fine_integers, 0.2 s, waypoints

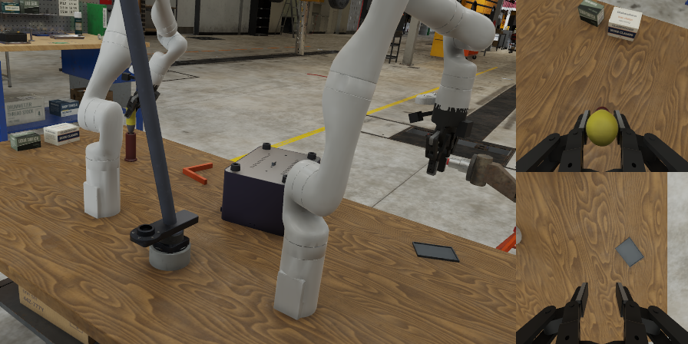R 420 -481 291, 0 0 -100, 98 -20 0, 40. L 411 616 193, -20 45 -87, 91 41 0, 34. Camera -730 -706 627, 79 51 -35, 57 -82 10
42011,-48083,29124,24246,19898,25,4026,41064,61569,19273,-14615,-22475,-3821,3387

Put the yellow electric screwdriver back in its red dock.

42020,-48091,29126,24281,19921,22,4025,40964,61593,18074,-14626,-22491,-3817,48
